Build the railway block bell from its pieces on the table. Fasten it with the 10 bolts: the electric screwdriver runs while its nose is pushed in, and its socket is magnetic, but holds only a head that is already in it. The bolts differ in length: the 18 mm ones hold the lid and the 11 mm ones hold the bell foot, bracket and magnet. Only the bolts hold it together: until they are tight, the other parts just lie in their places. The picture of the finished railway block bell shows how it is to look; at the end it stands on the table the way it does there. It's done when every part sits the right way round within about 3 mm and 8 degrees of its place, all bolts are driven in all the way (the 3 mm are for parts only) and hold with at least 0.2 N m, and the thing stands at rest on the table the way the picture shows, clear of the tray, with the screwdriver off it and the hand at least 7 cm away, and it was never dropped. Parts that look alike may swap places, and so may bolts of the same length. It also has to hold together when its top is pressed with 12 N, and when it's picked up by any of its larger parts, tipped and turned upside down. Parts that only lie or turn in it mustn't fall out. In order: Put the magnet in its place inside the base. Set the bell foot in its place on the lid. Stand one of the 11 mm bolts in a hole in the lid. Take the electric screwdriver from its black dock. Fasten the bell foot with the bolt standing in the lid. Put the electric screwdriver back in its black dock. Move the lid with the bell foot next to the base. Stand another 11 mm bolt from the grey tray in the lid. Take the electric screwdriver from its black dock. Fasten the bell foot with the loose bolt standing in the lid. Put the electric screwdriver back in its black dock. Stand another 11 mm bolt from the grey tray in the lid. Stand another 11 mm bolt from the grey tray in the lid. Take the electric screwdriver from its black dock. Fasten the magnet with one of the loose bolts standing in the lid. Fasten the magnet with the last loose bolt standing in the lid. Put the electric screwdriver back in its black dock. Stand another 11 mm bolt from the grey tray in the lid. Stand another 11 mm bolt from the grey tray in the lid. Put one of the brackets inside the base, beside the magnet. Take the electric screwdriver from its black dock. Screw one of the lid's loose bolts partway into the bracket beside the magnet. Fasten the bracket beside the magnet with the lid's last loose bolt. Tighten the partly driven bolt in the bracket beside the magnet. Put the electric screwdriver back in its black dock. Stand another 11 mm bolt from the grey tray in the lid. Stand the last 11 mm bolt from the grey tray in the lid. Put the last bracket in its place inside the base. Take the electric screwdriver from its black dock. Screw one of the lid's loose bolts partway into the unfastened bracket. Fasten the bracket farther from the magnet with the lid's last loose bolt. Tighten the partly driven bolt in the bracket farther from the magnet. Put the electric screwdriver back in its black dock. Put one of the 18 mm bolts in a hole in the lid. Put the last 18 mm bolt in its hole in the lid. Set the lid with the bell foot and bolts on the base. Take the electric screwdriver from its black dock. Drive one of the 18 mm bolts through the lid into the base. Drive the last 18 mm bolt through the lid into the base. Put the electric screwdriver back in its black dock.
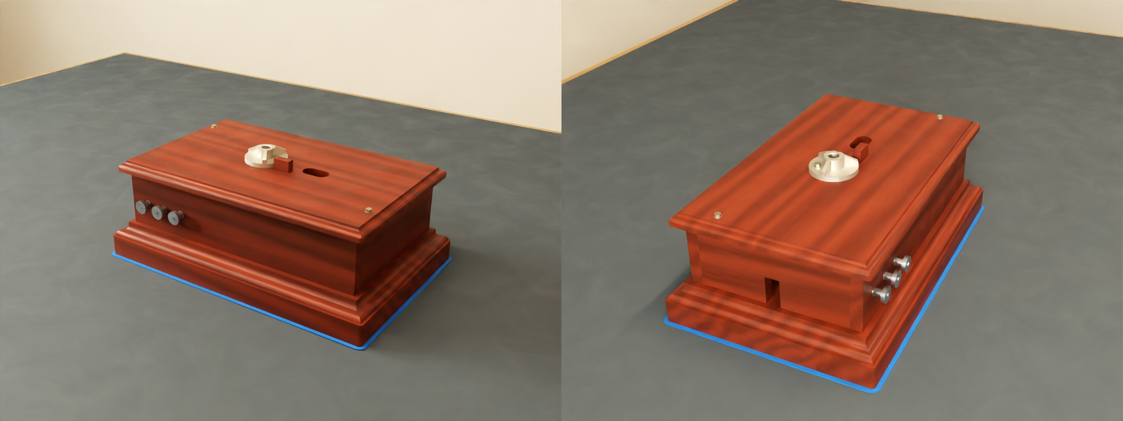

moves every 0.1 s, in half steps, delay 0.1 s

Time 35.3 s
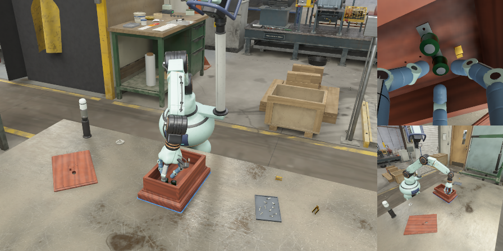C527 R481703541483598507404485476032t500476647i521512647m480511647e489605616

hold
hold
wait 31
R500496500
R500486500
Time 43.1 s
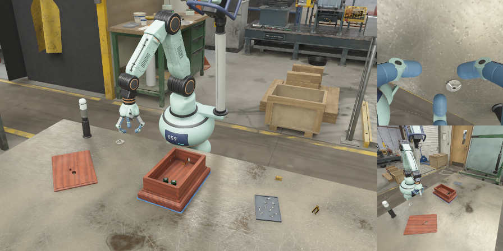C527 R429694620497600501404496528049t500467636i528516634m473516634e474571664

R450548574499514498500t500500499
R455550567499512498500
R461552560499510498500
R469546549502510499500
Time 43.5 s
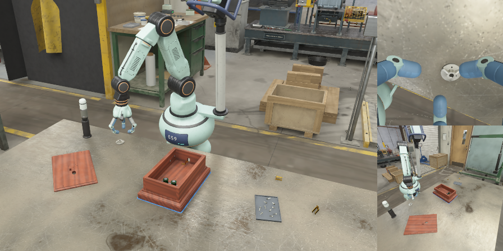C527 R419705636499600500407500538050t500467634i529517634m472516634e465575663

R474540538502508499500
R483532524500506500500
R489526514500506500500
R495516507
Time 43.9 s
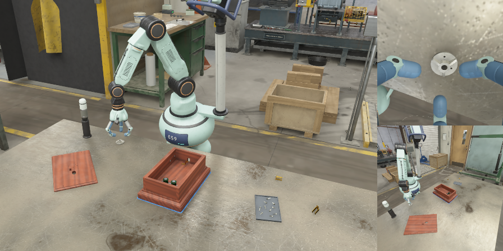C527 R413714643501600500410501544050t500467634i529517634m472516634e458578661

hold
hold
hold
hold
hold
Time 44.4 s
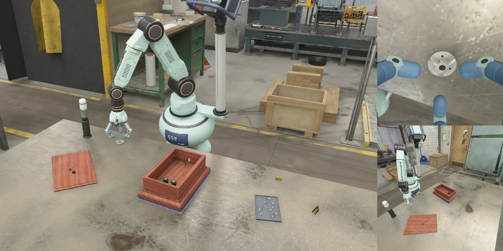C527 R413714644501600500410501544050t500467634i529517634m472516634e457578661

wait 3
R500514500
R498532501
R496538500
R496536500
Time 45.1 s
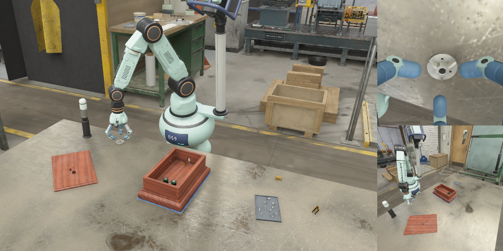C527 R413719644501600500410501544050t500467634i529517634m472516634e453581658

R498530501
R498524501
R500514500
hold
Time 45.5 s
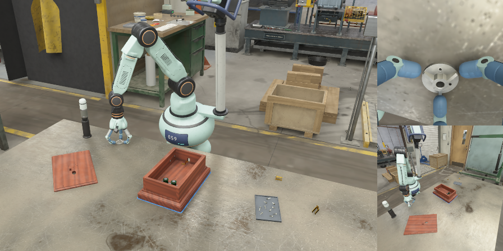C527 R412725644501600500410501544050t500467634i528516634m472516634e449584656

hold
Rm499501500
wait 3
R500502500502498499500t500503499i498498499m502499499
Rt500504499i495496498m506497498
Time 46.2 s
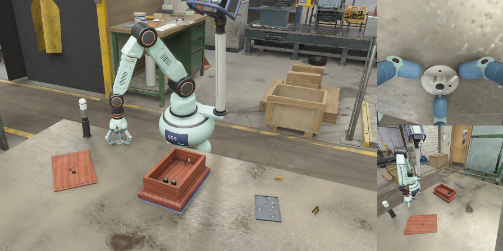C527 R412725644501600500410500543048t500468634i528516633m472516633e449584656

Rt500509496i488493494m512493494
Rt500512494i484491491m516491491
Rt500510494
Rt500511494i485492491m515491491
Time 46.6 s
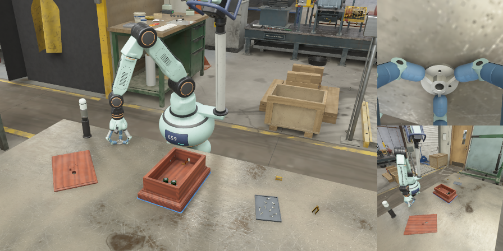C527 R412725644501600500410500543039t500472632i523513631m476514631e449585656

Rt500510494i486492491
hold
hold
hold
Ri485492491
hold
hold
Rt500511494
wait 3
R500494500
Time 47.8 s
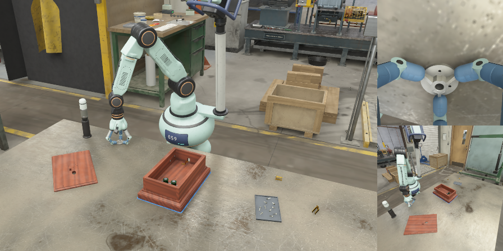C527 R412725644501600500410500543039t500472632i523513631m476514631e449585656

R500486500
R496478496500492500500
R487472484500474500500
R477472467500458500500
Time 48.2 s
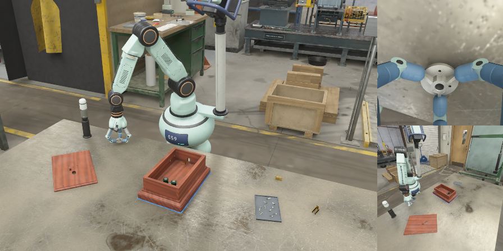C527 R411721642500600500406500535039t500472632i523513631m476514631e451583657

R465478453500448500500
R460484444499444498500
R462490443499442498500
R460490442500440500500
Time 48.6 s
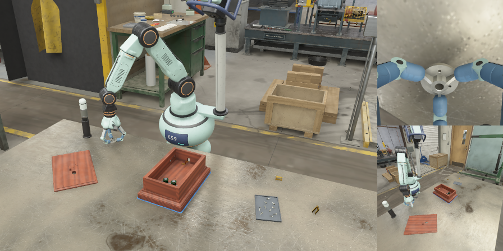C527 R403717631501600500400501493039t500472632i523513631m476514631e450585654

R461490446501440502500
R461488446498438501500
R461488450498438501500
R461488448500436500500
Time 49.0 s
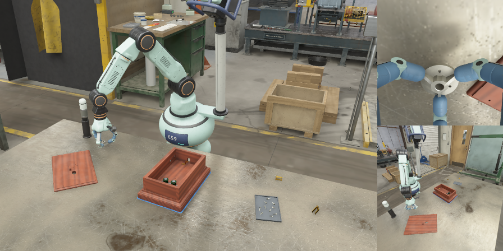C527 R394714619501600501414501448039t500472632i523513631m476514631e446590650

R463490449500438500500
R463492449498438501500
R463492449498438501500
R462490447500438500500
